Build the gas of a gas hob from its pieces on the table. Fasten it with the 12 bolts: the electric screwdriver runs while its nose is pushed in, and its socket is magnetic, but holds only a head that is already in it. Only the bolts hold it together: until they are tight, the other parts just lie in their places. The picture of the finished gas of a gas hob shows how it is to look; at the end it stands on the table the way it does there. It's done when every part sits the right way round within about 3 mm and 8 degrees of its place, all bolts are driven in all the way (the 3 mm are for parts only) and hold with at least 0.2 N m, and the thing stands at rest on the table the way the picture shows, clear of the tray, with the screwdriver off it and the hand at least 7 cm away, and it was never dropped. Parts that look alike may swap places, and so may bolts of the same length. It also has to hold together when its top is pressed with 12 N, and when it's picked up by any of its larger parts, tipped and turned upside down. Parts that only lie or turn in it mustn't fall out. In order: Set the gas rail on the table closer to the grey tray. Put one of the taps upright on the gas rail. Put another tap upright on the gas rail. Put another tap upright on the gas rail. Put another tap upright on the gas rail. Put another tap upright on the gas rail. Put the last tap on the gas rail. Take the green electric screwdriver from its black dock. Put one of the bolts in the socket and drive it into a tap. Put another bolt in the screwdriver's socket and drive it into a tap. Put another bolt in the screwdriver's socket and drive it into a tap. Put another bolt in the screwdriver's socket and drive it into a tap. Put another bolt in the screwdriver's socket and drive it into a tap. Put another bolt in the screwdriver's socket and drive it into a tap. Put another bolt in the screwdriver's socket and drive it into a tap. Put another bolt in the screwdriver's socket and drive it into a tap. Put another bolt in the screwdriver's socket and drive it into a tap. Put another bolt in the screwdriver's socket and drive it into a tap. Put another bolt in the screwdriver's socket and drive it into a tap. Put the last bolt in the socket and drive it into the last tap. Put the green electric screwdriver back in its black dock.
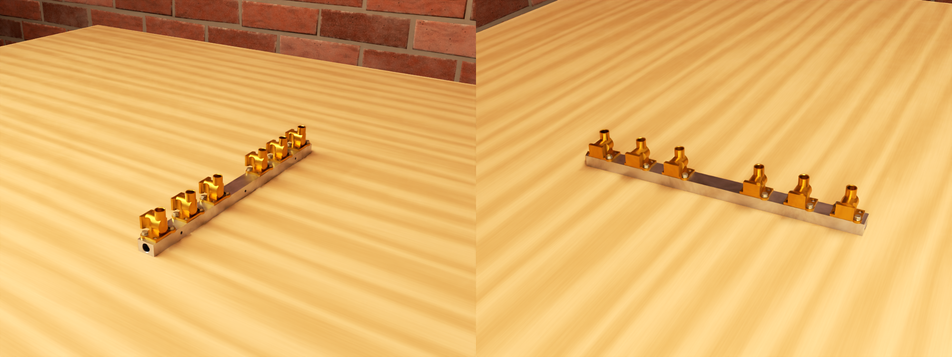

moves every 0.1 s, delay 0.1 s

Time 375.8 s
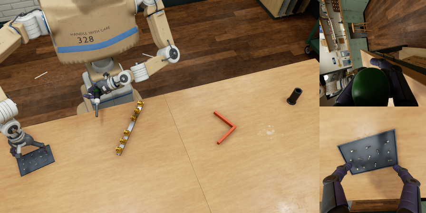C554 R357775386500600500401500486099t500442646i500557647e330680428 L406764459410542488542591507000t500502640i500519573e509739505

R507504497500512500500t500505500i500489500 L500506501i500470448
Rt500507500i500489495 L500502502i500470447
Rt500508500i500489491 Li500471445
Rt500508500i500487485 Li500470448
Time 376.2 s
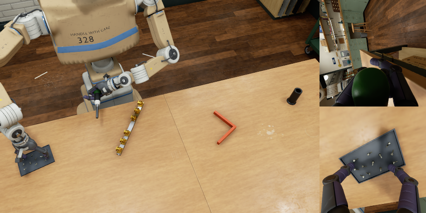C554 R359777384500600500400500501078t500448646i500543645e334683426 L406766459410542488542591507000t500502640i500519573e509739505

Rt500508497i500488488 Li500470447
Rt500508494i500489492 Li500471445
Rt500508491i500490497 Li500470448
Rt500511488i500489499 Li500470447
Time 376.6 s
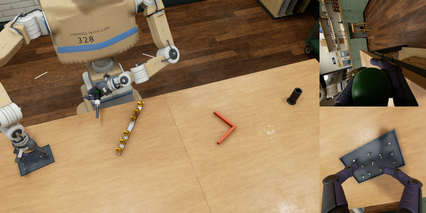C554 R359777384500600500400500501053t500459642i500529631e334683426 L406766459410542488542591507000t500502640i500519573e509739505

Rt500511489i500487499 Li500471445
Rt500509493i500488500 Li500470448
Rt500506497i500495500 Li500470447
Rt500505499i500495500 Li500471445
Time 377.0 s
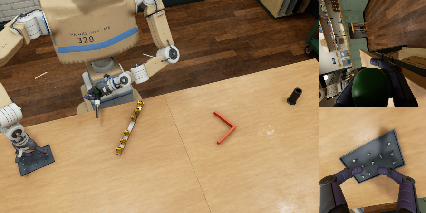C554 R359777384500600500400500501027t500471630i500515631e334683426 L406766459410542488542591507000t500502640i500519573e509739505

Rt500505500 Li500472445
Rt500512500 Li500470448
Rt500503500i500498499 Li500470447
Rt500504498i500494497 Li500471445
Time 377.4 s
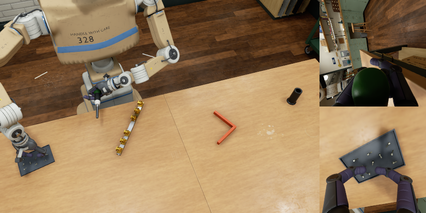C554 R359777384500600500400500501015t500480630i500512631e334683426 L406766459410542488542591507000t500502640i500519573e509739505

Rt500503497i500491495 Li500472445
Rt500506497i500491495 Li500470448
Rt500505498i500494497 Li500470447
Rt500504499i500498499 Li500471445
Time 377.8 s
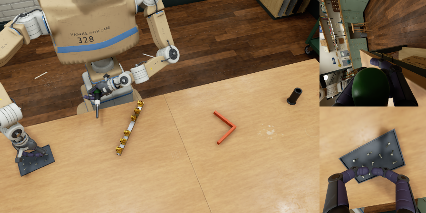C554 R359777384500600500400500501003t500485627i500504626e334683426 L406766459410542488542591507000t500502640i500519573e509739505

Rt500502503i500509505
Li500470448
Li500470447
Li500471445
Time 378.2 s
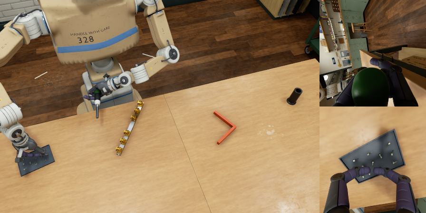C554 R359777384500600500400500501006t500487630i500510630e334683426 L406766459410542488542591507000t500502640i500519573e509739505

hold
Li500470448
Li500470447
Li500471445
hold
Li500472445
Li500470448
Li500470447
Li500471445
hold
hold
Li500470448
Li500470447
Li500471445
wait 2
Li500470448
Li500470447
R500500501 Li500471445
R500503501
R500506500
